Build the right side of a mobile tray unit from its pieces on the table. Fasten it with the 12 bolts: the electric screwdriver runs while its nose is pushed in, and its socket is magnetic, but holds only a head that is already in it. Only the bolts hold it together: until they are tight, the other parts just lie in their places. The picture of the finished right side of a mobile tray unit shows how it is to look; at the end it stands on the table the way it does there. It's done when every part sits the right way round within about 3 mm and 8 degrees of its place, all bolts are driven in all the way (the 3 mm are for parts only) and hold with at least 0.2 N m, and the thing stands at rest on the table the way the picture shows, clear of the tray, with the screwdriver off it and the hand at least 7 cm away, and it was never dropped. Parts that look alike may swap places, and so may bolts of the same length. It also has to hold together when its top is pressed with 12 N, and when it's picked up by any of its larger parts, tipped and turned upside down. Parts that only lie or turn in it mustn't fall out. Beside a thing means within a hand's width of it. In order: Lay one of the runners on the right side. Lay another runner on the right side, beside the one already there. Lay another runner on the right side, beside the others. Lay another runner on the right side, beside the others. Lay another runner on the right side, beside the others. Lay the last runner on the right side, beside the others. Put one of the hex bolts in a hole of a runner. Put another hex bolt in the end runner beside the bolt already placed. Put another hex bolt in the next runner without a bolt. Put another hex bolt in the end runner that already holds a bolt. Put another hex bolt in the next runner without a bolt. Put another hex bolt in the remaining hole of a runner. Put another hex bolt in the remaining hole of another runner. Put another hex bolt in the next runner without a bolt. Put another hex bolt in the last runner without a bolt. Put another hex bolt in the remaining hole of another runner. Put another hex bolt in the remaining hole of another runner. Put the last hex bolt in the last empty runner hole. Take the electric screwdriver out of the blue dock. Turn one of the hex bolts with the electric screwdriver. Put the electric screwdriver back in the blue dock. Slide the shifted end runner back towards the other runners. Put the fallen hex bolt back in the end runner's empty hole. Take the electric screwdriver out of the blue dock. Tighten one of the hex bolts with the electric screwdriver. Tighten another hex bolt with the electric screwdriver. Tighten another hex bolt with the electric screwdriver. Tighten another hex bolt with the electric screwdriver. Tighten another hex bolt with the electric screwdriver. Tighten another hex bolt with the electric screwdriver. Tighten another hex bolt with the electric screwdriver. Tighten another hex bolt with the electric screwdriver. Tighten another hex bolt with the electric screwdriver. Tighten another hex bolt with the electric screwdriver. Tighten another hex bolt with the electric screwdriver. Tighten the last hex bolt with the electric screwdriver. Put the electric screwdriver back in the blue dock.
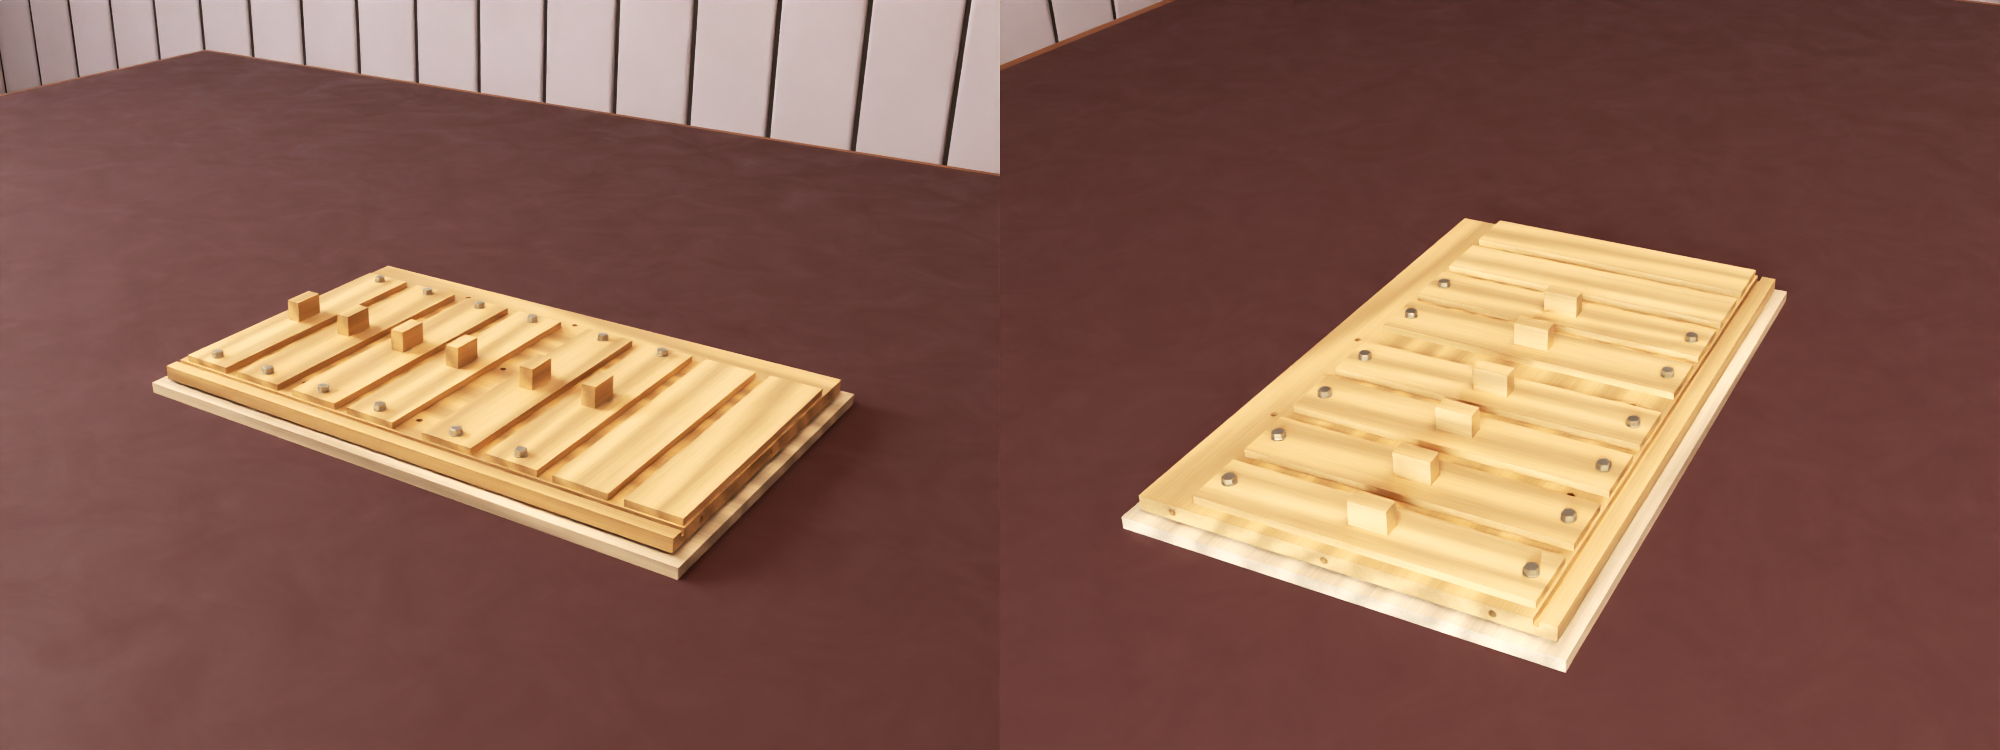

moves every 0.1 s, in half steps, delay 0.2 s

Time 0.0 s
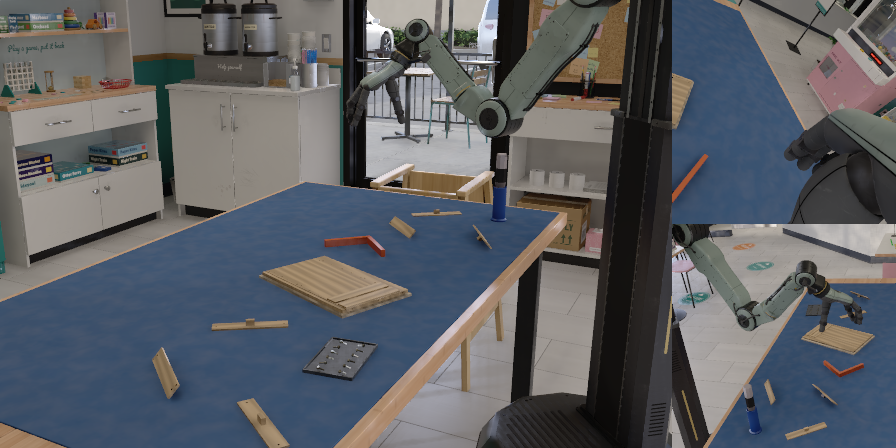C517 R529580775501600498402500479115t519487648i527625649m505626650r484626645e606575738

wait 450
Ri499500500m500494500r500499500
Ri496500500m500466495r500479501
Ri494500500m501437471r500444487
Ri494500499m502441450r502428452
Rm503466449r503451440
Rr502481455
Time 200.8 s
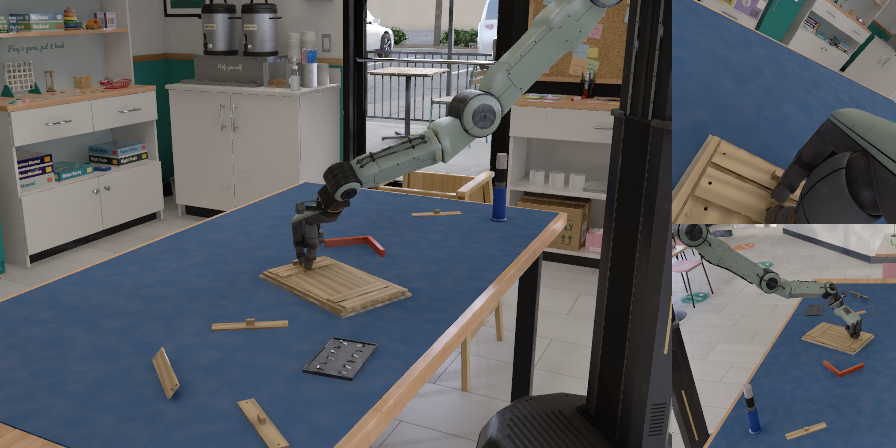C517 R479652681492600501452495588000t520544648i523566650m508554576r486551568e578564676

R500506500
hold
hold
hold
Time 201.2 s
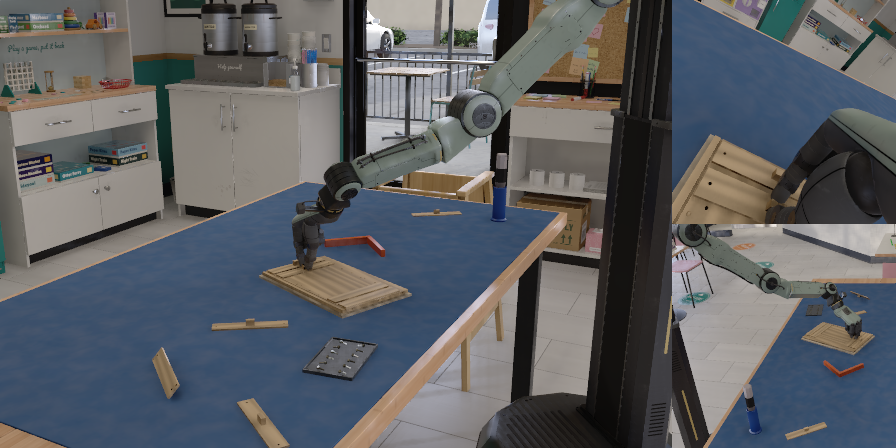C517 R479653681492600500452496588000t519544648i523566650m508554576r486551568e578564676

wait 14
Rt501507498i501493498
Rt500501500i500499500
Rt500499500i500501500
Ri499503500m500500501r500500501
Rt500498500i499504500
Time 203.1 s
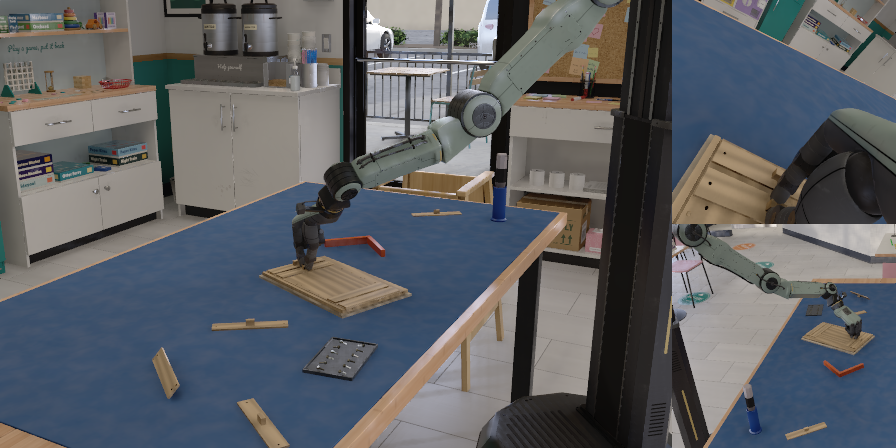C517 R479653681492600500452496588000t519543648i523565649m508554576r486551568e578564676

Rt500498500
Rt500497500i500505501
Ri500505501
Rt500498500
R502500499i499505501
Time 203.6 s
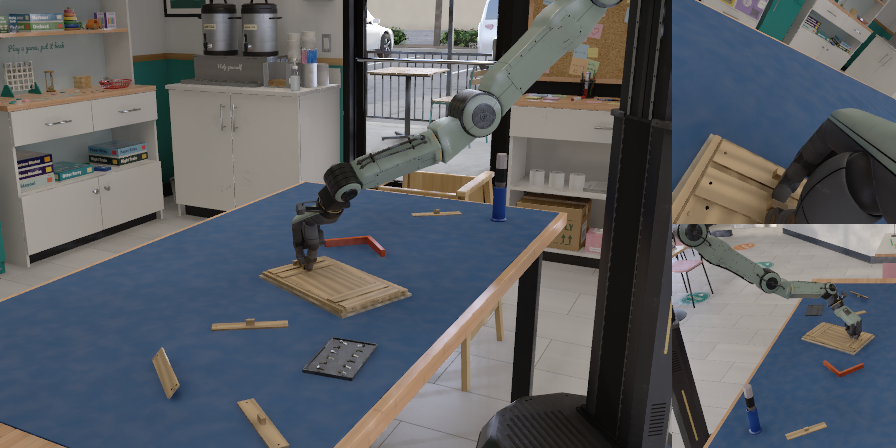C517 R479653681492600500452496588000t519541648i523567649m508554577r486551568e578564676

R500496500
R501486502t500499501i498505501m500499506r500498506
R501478502t501501500i499500500m500499512r500497511
R500476500t501506499i500494499m500499509r500498508
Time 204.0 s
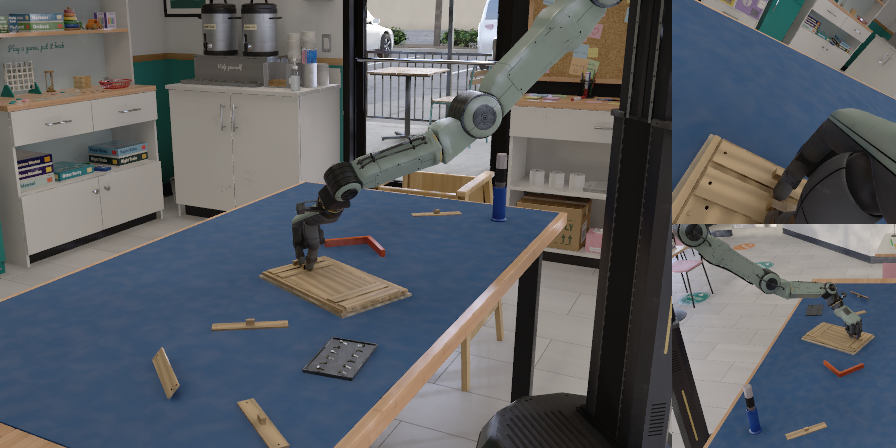C517 R479652681492600500452496588004t519540648i522572650m508554577r486551569e578564676

R497478499t502511497i502488497m499500500r500500499
Rt500498501i500501501m500500503r500500502
R500498500m500500503
R500498500t499494502m500500503
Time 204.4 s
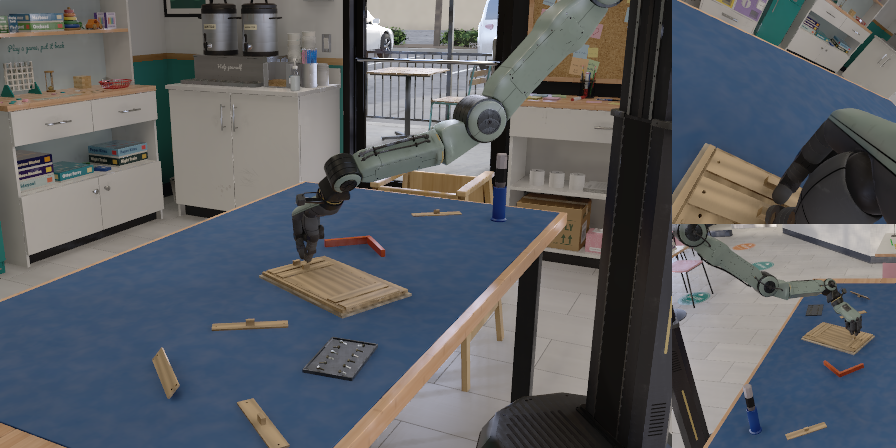C517 R479648681492600500452496588000t520547647i522565648m508552585r487549576e581567677

Rm500500501
hold
hold
hold
hold
